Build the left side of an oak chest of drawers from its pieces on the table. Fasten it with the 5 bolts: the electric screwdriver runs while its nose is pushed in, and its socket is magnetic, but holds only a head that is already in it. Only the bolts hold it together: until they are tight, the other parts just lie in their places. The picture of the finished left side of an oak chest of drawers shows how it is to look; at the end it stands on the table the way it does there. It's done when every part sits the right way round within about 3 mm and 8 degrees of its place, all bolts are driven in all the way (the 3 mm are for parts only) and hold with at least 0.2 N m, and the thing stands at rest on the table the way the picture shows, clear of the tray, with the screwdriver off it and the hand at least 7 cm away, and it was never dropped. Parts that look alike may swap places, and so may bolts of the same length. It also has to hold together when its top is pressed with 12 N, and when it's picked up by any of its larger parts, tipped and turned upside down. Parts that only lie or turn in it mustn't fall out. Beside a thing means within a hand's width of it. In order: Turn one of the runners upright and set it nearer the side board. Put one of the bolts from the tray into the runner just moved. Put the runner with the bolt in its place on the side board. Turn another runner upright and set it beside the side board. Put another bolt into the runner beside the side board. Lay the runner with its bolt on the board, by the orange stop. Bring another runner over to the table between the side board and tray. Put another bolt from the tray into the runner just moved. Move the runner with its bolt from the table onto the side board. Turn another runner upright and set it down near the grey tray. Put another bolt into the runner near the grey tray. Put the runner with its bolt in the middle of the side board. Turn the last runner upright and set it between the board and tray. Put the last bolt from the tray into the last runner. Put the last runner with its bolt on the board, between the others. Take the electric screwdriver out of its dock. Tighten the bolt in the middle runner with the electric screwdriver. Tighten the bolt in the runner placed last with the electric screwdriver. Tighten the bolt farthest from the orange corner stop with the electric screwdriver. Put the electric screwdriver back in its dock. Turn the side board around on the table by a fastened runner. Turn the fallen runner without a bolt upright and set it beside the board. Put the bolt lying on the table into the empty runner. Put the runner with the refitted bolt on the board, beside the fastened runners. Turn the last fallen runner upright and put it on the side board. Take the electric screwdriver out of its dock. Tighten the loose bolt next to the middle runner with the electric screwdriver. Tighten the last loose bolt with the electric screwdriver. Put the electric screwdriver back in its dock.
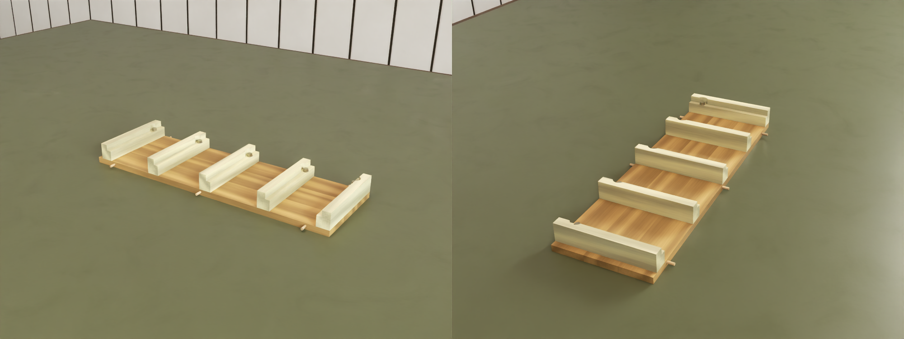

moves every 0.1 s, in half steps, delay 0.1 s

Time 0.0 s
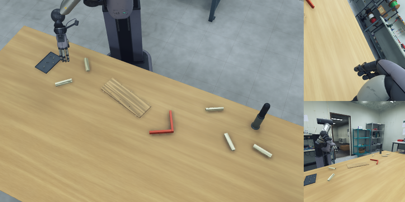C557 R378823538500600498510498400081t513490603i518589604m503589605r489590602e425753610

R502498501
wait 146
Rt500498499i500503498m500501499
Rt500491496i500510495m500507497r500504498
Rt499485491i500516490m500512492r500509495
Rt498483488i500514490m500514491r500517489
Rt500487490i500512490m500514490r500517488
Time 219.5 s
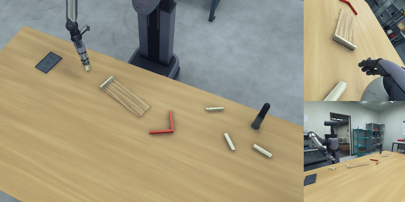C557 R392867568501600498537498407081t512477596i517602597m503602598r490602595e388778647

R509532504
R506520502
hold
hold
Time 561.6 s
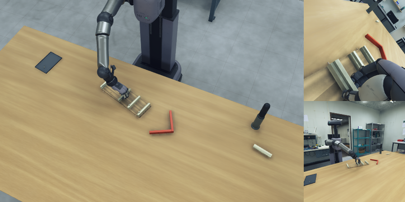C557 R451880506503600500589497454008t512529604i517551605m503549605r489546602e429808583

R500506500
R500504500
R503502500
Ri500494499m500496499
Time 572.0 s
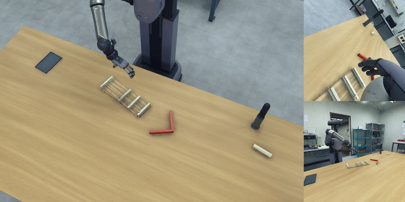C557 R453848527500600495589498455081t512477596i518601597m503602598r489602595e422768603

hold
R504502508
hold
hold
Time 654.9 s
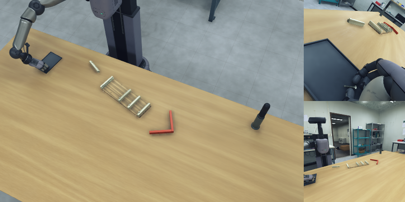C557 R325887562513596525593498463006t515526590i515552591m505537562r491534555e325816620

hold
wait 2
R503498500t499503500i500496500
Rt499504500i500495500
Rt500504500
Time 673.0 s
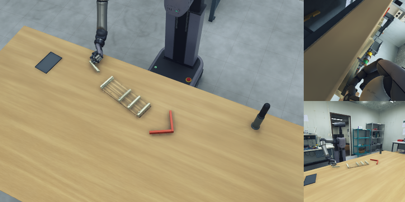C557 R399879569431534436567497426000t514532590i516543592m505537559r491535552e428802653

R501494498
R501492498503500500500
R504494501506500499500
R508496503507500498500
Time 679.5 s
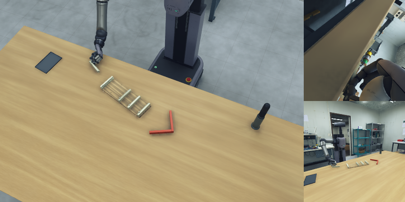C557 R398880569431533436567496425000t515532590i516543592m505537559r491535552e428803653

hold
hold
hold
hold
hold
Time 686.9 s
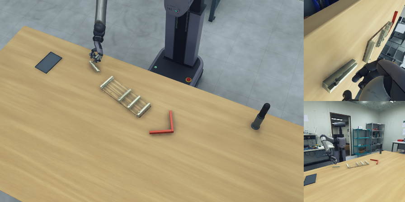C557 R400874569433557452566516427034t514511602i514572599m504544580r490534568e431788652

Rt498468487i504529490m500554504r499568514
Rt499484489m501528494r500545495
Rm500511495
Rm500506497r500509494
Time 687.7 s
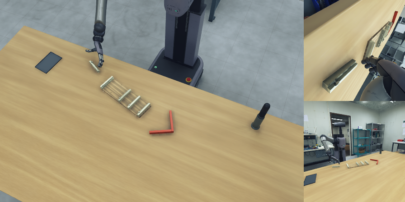C557 R400874569433557452566516427081t512469589i518610590m503610591r490611588e431788652

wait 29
R503496500501502498500t500504505i500494505m500494505r500495505
R503488500504508495500t500511509i500488509m500488509r500488509
R503478502506514492500t500511509i500488509m500488509r500488509
R504472505507524488500t500509506i500487508m500488508r500488508
R503470512509532482500i500487507m500488507r500489507
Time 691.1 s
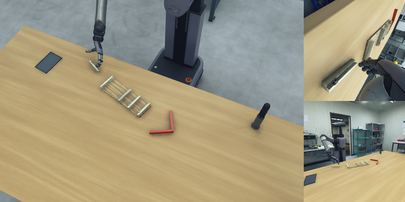C557 R400872569433560456563516424081t512478597i517599599m503599600r490600596e433785650

R504470521511542476500t500504502i500488506m500488505r500489505
R504470528512550471500t500505502i500489503m500488502r500488503
R505474534511556468500t500507503i500490501m500489500r500489501
R504478535510558467500t500508504i500488500m500488500r500488500
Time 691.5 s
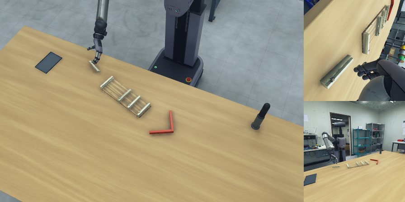C557 R400868573434571476546513412081t512485601i517583606m503584605r490585602e440775645

R502482537506558465500t500511503i500489499m500487500r500489500
R502484537502558464500t500510502i500488500m500488500r500489500
R504488538499558464500t500509501i500488500m500488500r500489500
R504492541496558465500t500513500i500494500m500490500r500489500
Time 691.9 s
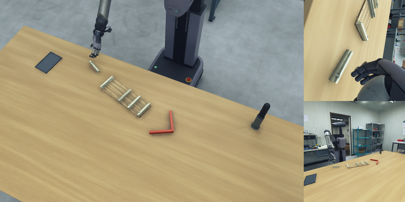C557 R401867580446584498517509402060t512496604i517569605m503569605r490571602e446769642

R504494541495558464500t500513500i500495500m500495500r500495500
R502498541492558464500t500512500i500497500m500497500r500495500
R502500541488560466500t500512500
R503504540487558468500t501504500i500497500m500497500
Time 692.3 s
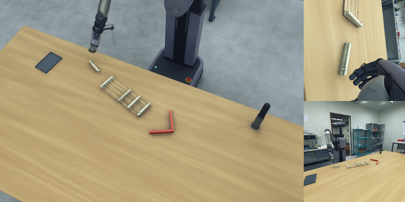C557 R402867588465593510486505401039t512510604i517562605m504562605r490563602e448766643

R504506538483558470500t501512498i500491498m500495499
R502508537482554471500t502522495i500486497m500493498
R502510534481550476500t500499500i500502500m500502500
R503512530483544480500t499494502m500504501
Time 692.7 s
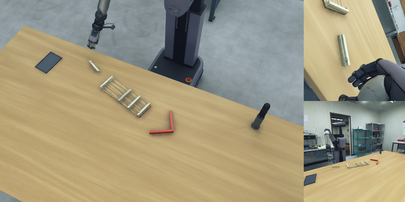C557 R403869595486599509456501410014t514527602i517551603m504556604r490561602e447765646

R502514524485538484500t499490502i500509502
R503516520487532488500
R500514513488524489500t500499500
R500512510490518493500
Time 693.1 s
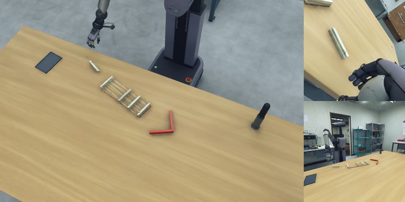C557 R403871599496600502438499422030t513518604i517561605m503561605r490561602e445767649

R501508506
hold
hold
hold
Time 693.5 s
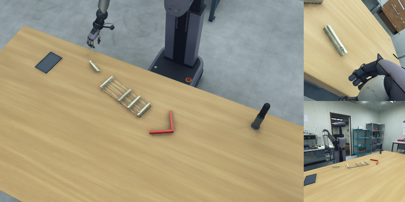C557 R403873599498600498433498426031t512517604i517561605m503561605r490561602e444767650

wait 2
B501500500
B508504500
B521509500
B535515499
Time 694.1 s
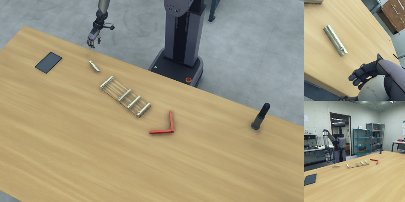C557 R403873598498600498433497426031t512517604i517561605m503561605r490561602e444767646

B545520499
B549522499
B547521499
B541518499
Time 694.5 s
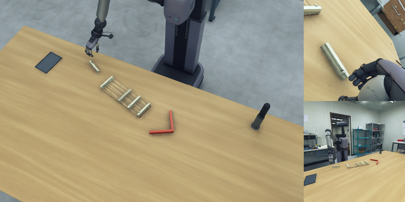C557 R402873576498600499433498426031t512517604i517561605m503561605r490561602e443767624

B529513499
B515506500
hold
hold
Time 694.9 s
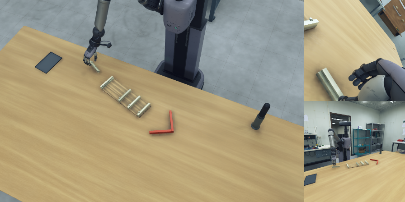C557 R401873564498600499433498426031t512517604i517561605m503561605r490561602e442767616

hold
hold
hold
hold
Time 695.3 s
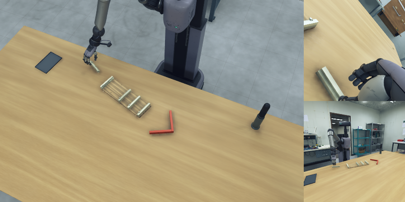C557 R401873565498600498433498426031t512517604i517561605m503561605r490561602e442767616

hold
hold
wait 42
R503502500
R503514500
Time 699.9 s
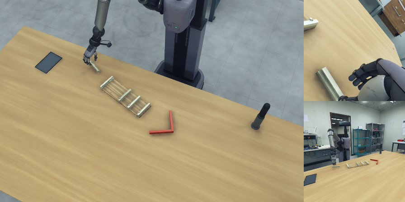C557 R401873565498600498433498426031t512517604i517561605m503561605r490561602e442768616

R504528498
R504542498
R503546500
R503542500
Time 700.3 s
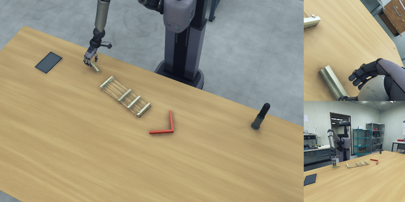C557 R402878565498600499433498426031t512517604i517561605m503561605r490561602e439772615

R503532500
R503518500
hold
hold
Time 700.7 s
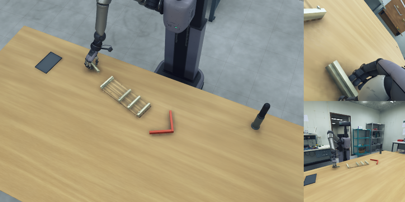C557 R402883565498600499433498426031t512517604i517561605m503561605r490561602e437775614

Rt500505500i500495500m500495500r500494500
hold
Rt500505500i500495500m500495500r500494500
Rt500504500i500495500m500495500r500494500
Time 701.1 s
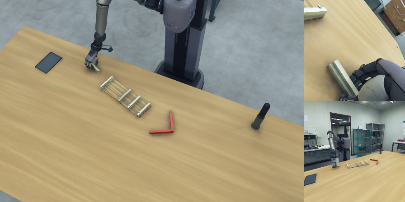C557 R402883565498600498433498426023t513521604i517557605m504557605r490556602e437775614

Rt500504500i500495500m500495500r500494500
Rt500504500i500494500m500495500r500494500
Rt500504500i500494500m500495500r500494500
Rt500501500i500499500m500495500r500494500
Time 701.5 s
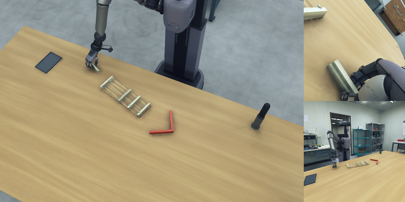C557 R402883565498600498433498426014t513525605i517552606m504551605r490549603e437775614

Rt500499500m500495500r500494500
Rt500503499i500496499m500500499r500496499
Rt500509498i500494498m500500499r500498499
Rt501514496i500492498m500500499
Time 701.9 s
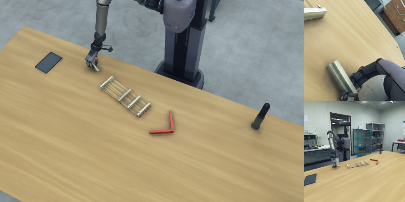C557 R402883565498600498433498426013t513524605i517550606m503548605r490544603e437775614

Rt501515496i500492498m500497499
hold
Ri499492497r500498499
Rt500513496
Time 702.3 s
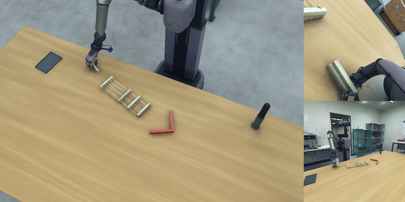C557 R402883565498600498433498426010t513526605i518550606m503548605r490545603e437775614

Rm500498499
hold
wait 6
R502496501
R502488501
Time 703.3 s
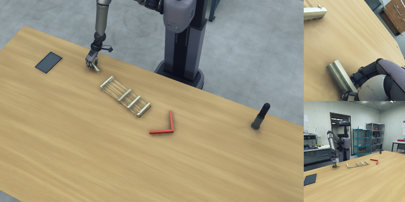C557 R402883565498600498433498426010t513526605i517550606m503548605r489545603e437775614

R503478500
R502466497500498500500t500512496
R505458494500492500500
R511454486500480500500
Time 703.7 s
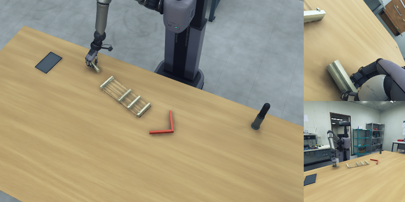C557 R402880565499600498433498425011t513526605i517550606m503548605r489545603e439772615

R518456476502466501500
R524462468500458500500
R530468463500452500500
R533476460500452500500
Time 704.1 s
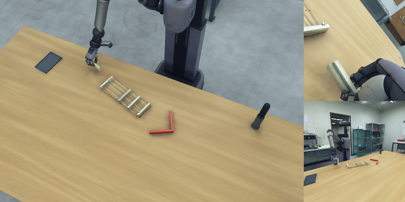C557 R404873561499600498448498415011t513526604i517550606m503548605r489545603e439770620

R537480458500450500500t499512496
R538484456500450500500
R536486455500450500500
R538488453500452500500t500512497
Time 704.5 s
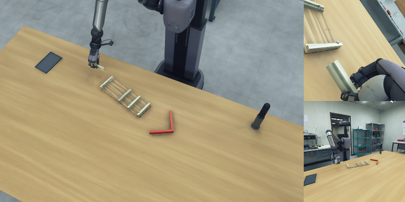C557 R410870553499600498474498403011t512526604i517550606m503548605r489545603e437773623

R538490453500452500500
R540492453500452500500
R539494452500452500500
R538496453498452499500
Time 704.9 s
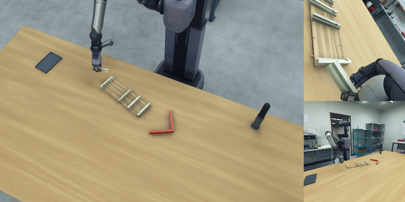C557 R416869545499600499501499400011t512526605i517550606m503548605r489545603e434778622

R538498453498452499500
R538500453498450499500
R539500452498450499500
R540504453500452500500
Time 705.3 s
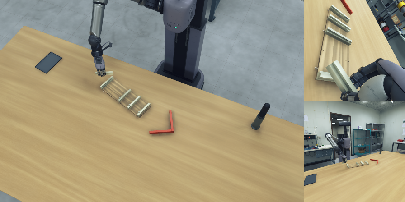C557 R421869537500600498529498404011t512526605i517550606m503548605r489545603e431785618

R540506453500452500500
R542506454500452500500
R541506456498452499500
R539508454497452500500
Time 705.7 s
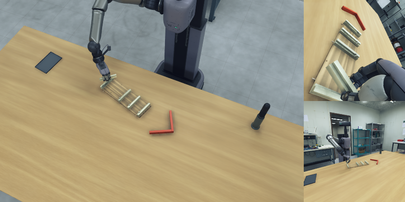C557 R428870529501600499553498416011t512526605i517550606m503548605r489545603e431791609

R537514458497452500500
R534518461500454500500
R532522467500458500500r501497499
R526524472500464500500
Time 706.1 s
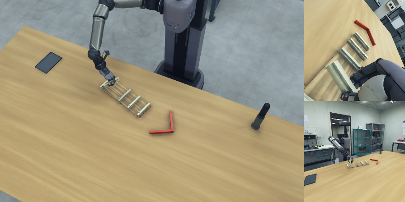C557 R434872521501600498574498433011t512526605i517549606m503548605r489545603e433797600

R520526480500468500500m500497499
R514528485500474500500r500498499
R510526490499480502500
hold
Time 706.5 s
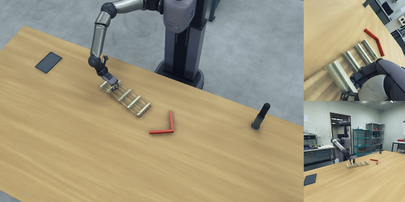C557 R437877518502600499585498447011t512526605i517549606m503548605r490545603e436803593

hold
hold
hold
hold
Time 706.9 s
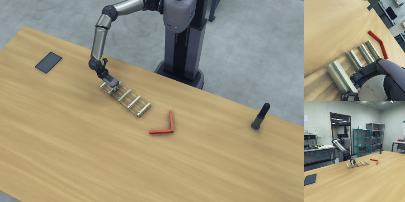C557 R437879517501600498586498450011t512526605i517549606m503548605r489545603e436804592

hold
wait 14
Rt499512496
hold
hold
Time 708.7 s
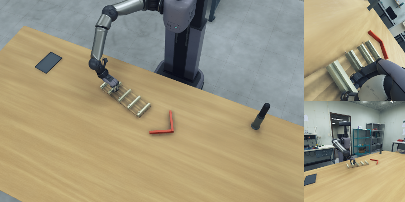C557 R437879517501600498586498450010t512526605i517549606m503548605r489545603e436804592

hold
R503500502501498498500
R505502504502498497500t500512497
R505504504504496498500
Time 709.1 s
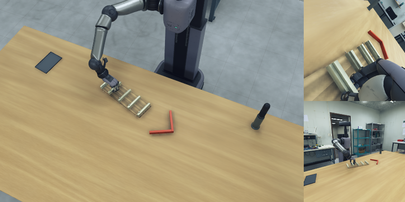C557 R437879517501600498587498450010t512526604i517549606m503548605r489545603e436804592

R503506502
R503506502
R502506501
R500506503
